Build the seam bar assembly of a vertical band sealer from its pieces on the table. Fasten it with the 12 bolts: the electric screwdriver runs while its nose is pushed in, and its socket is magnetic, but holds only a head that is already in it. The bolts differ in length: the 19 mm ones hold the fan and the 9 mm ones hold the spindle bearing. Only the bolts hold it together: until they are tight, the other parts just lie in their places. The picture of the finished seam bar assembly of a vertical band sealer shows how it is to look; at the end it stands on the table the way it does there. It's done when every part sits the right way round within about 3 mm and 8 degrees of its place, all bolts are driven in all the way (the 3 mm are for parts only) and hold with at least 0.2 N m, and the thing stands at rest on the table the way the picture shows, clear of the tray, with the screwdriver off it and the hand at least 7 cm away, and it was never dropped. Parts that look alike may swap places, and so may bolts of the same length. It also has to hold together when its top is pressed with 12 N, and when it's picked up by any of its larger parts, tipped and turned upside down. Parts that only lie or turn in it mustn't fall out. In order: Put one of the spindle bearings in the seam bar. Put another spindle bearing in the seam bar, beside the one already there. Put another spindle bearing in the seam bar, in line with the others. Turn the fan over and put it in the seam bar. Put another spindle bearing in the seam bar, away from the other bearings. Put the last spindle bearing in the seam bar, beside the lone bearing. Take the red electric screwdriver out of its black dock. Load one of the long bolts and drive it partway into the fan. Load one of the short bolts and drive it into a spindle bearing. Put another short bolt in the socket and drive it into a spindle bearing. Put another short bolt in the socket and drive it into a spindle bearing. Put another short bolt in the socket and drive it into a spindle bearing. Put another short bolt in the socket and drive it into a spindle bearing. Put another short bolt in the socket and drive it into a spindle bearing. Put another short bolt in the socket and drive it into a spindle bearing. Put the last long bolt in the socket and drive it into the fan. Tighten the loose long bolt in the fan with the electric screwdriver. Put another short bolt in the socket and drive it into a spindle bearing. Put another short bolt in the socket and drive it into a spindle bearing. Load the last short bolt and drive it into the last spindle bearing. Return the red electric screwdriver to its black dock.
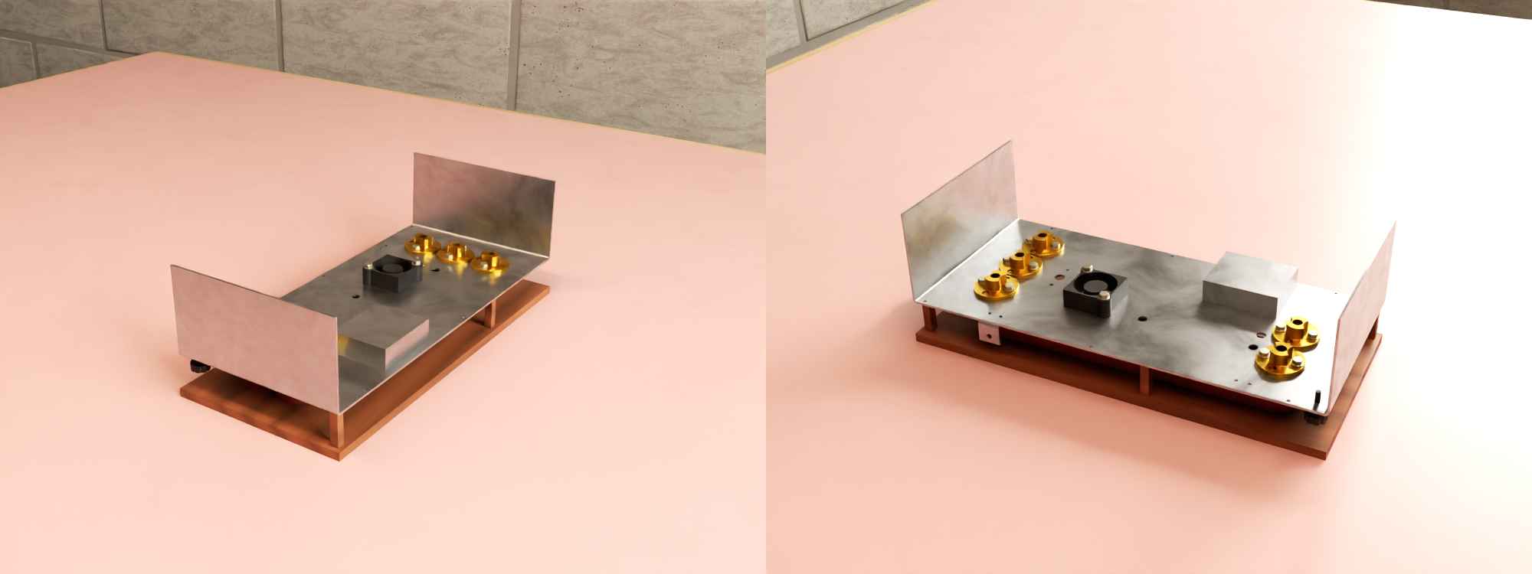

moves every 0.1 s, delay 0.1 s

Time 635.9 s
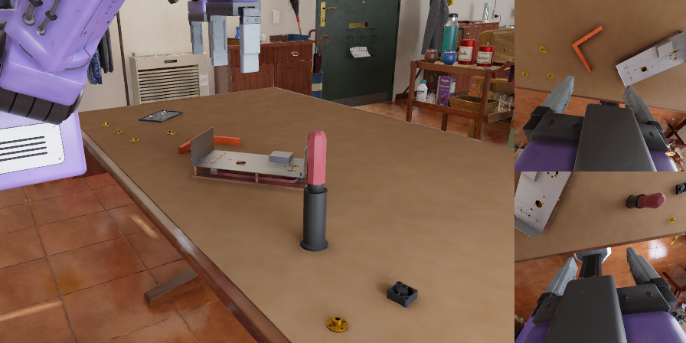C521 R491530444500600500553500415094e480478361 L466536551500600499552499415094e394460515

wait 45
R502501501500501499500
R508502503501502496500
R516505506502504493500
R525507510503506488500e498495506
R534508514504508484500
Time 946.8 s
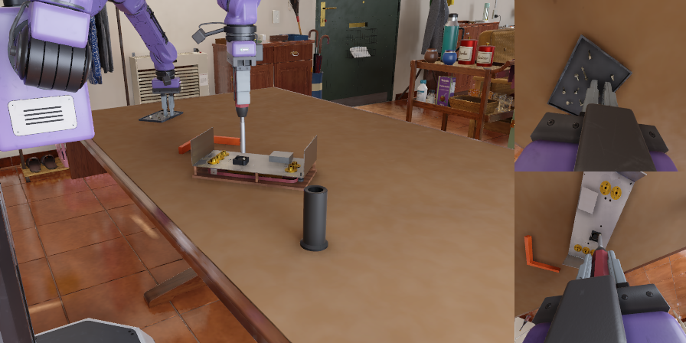C521 R491557502499600501521501402028e438456456 L417601659500600503600499505012e396491598

hold
L500500500500500500495
hold
hold
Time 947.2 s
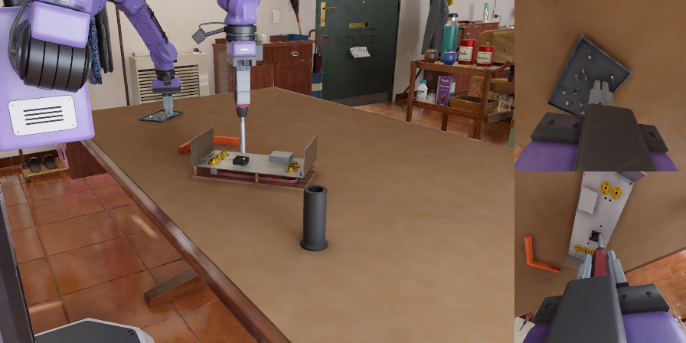C521 R491557502499600501521501402028e438456456 L417601659500600503600500505002e396491598

hold
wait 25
R500497505 L500498500
R501493512500499500500 L500496500
R503488524500498500500 L500493500
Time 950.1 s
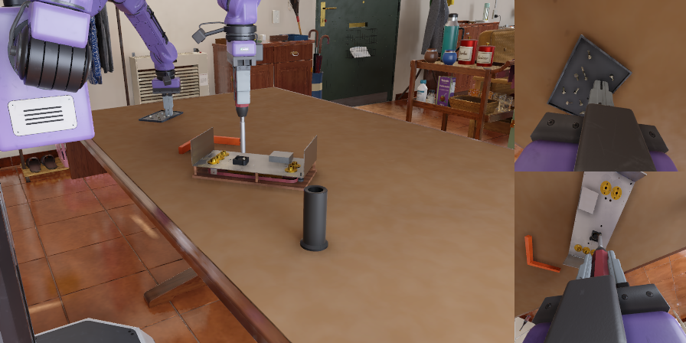C521 R491556503499600500521501402028e438456457 L417600659500600503600500505002e396491598

R506484534500497500500 L500490499
R507480545500496500500 L503488496499500500500
R507477554500496500500 L509487492497499500500
R508477556500496500500 L518488485493499500500
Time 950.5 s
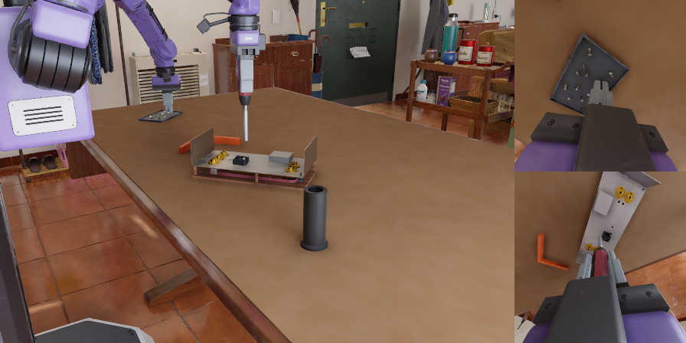C521 R493550516499600500525500403028e440459463 L418597658500600502600499505002e396489596

R508480555501496500500e516518525 L528489478490498499500
R507485544501496500500e519517518 L539491470487498499500
R505491533 L547493462484497499500
R503496519 L551494457482497499500
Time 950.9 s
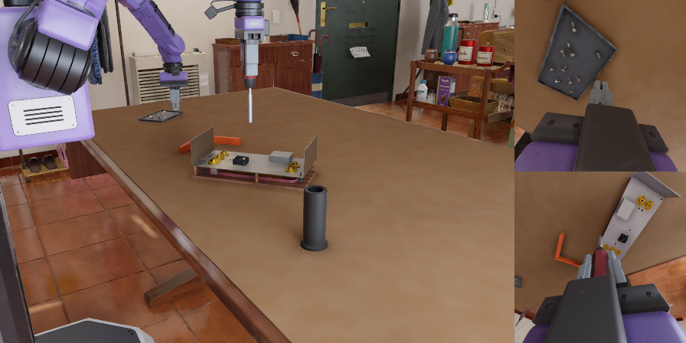C521 R495545532498600500529500404028e445465470 L429594650501599489600500508002e398490595

R501500509 L552494454481497498500
L550495452481497497500
R500500501 L548495450481496497500
R500499500 L547494447480496497500
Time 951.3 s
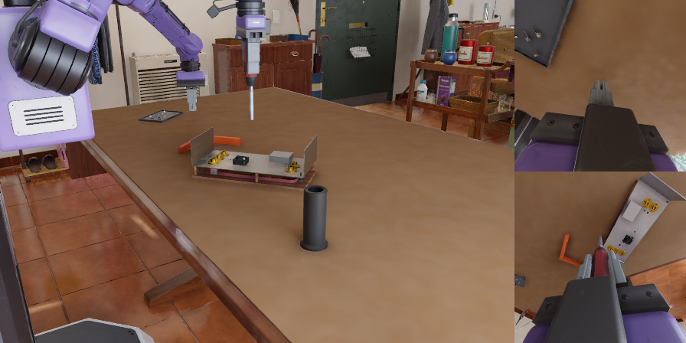C521 R496545534499600500529501404028e446466471 L446592635504595469599500511002e402494595

L546493445480496497500
L544493444480497497500
L542494444481497497500
L540494443481496497500
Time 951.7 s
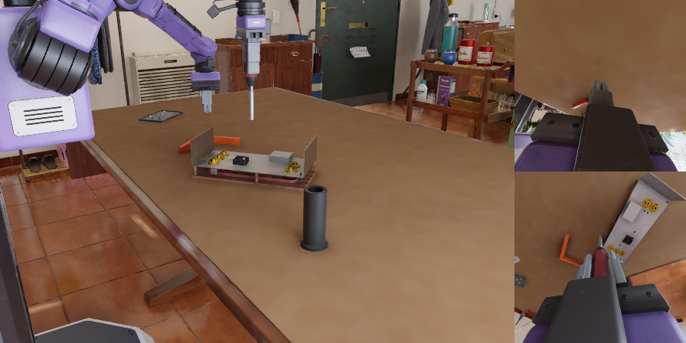C521 R496545535499600500529501404028e446466471 L461590617508586449599500515002e405499595

L537493442481496496500
L535493441481496496500e510510495
L534493439481496496500
L533494437481497496500
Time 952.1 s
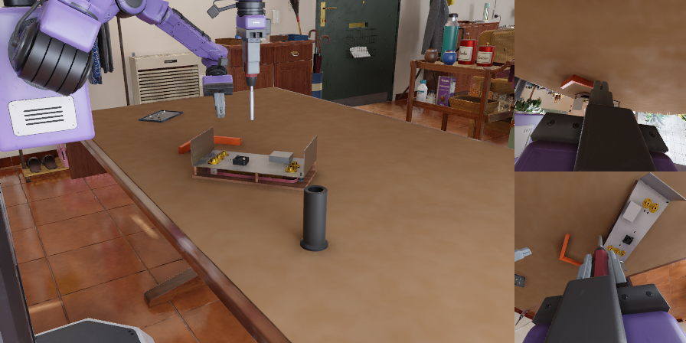C521 R496545535499600500529501404028e446466471 L472588598513573433598500519002e408502593

L532495435481497496500
L530495434481496495500
L527495433481496495500
L524494433481496495500
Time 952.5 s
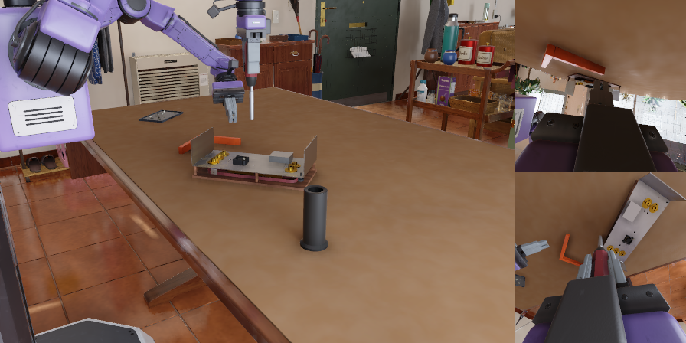C521 R496545534499600500529501404028e446466471 L483586577519557420597500523002e411506592

L522493433481496495500e509509493
L519492435482496495500
L517491437483496496500
L515491444485497496500
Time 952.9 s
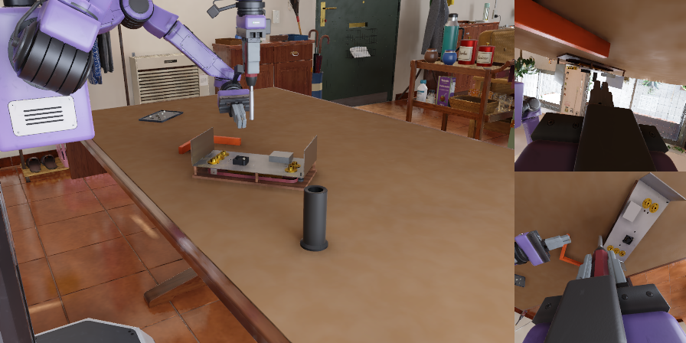C521 R496545534499600501529501404028e446466471 L489584556525539411596500527002e414508589

L513492452488498497500
L511494464492498497500
L507497474
L505499484498499499500
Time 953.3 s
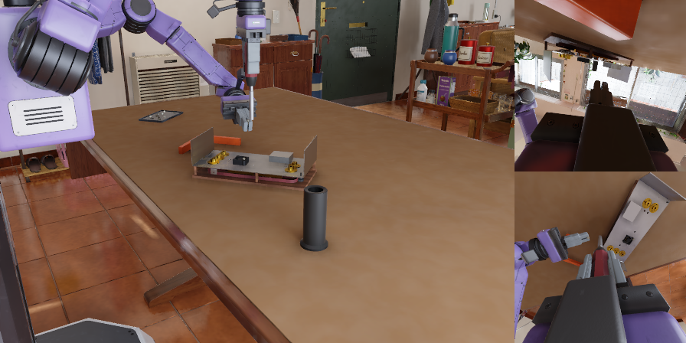C521 R496545534499600501529501404028e446466471 L493582543528528408596500529002e416511588

L502499490
L501500495
hold
hold
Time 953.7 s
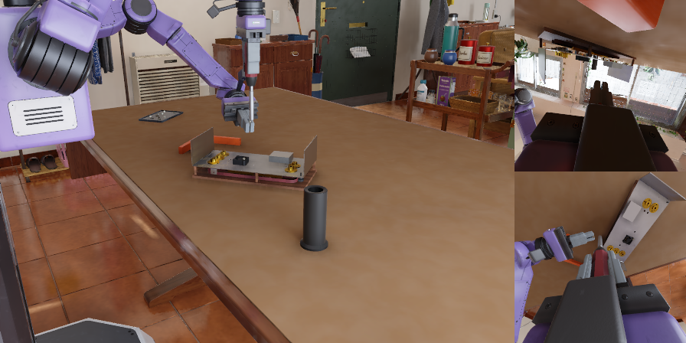C521 R496545534499600501529501404028e446466471 L494581540528527408596500529002e416511587

hold
hold
hold
hold
hold
hold
hold
hold
hold
hold
hold
hold
hold
hold
hold
hold
R500498500
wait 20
R499500502
R498501504
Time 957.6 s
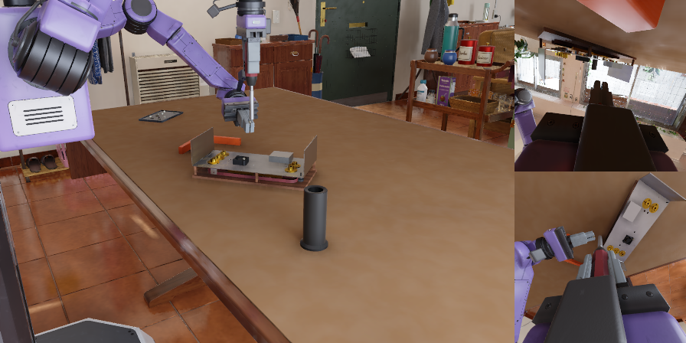C521 R496545535499600501529501404028e446466471 L494582540528527408596500529002e416511587

R497501508
R496501512e505505505
R496501512
R497502510e509505501
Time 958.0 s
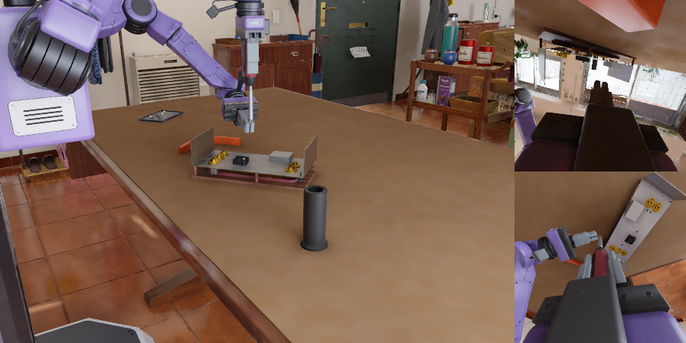C521 R495546538499600500529501404028e447468473 L494581540528527408596500529002e416511587

R499503506
R499504503
R500504501
R500503500
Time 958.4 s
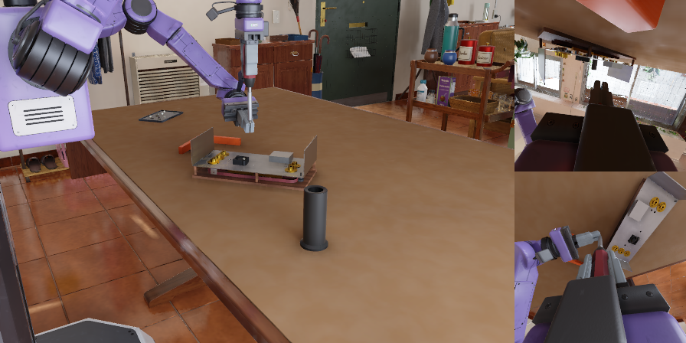C521 R495547539499600500529501404028e449469473 L494582540528527408596500529002e416511587

hold
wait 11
R499499500
R499499500500498500500
R499499499500494499500
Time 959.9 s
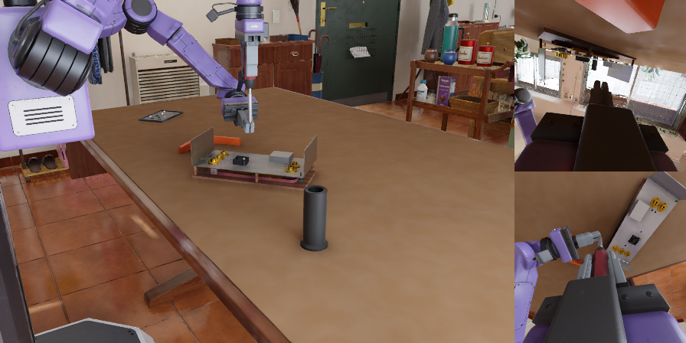C521 R495548539499600500529501404028e449469473 L494582540528527408596500529002e416511587

R499499499500488500500
R499500499500482500500 L500499500
R499500500500479500500
R500500500500477500500
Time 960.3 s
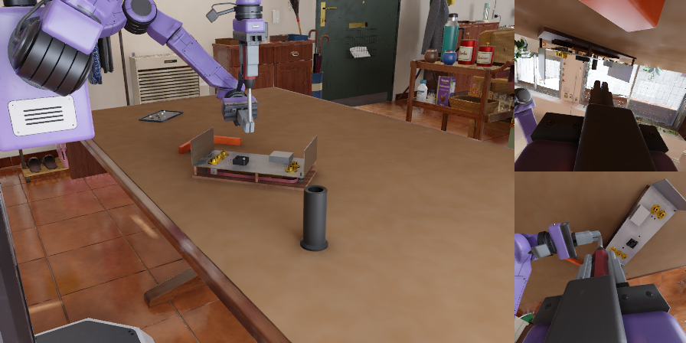C521 R495548539499600500545501411028e450469472 L494581540528527408596500529002e416511587

R500500500500476500500
R500499500500476501500
R500499500500476501500
R500499499500476500500
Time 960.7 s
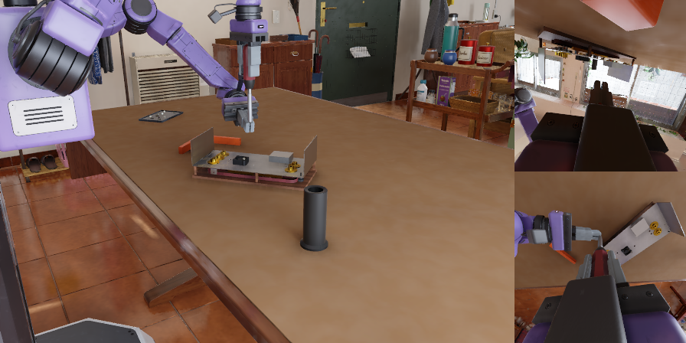C521 R495548540499600500567501426028e453469471 L494581540528527408596500529001e416511587

R499499499500476500500
R499499499500476500500
R499499500499476500500
R499499500499476500500
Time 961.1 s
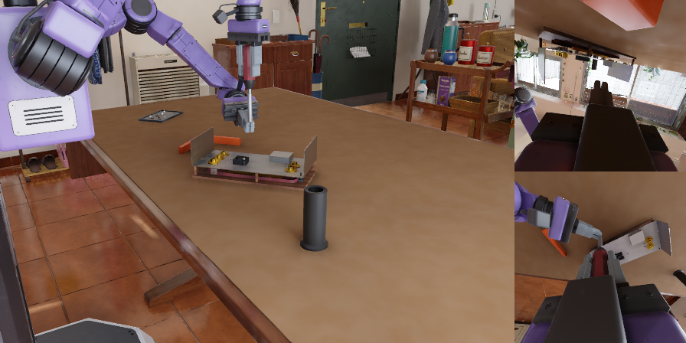C521 R495548540499600500585500447028e455470469 L494581540528527408596500529002e416511587

R500499500500476501500
R499498500500476501500
R499498500500476501500
R499498500500476500500
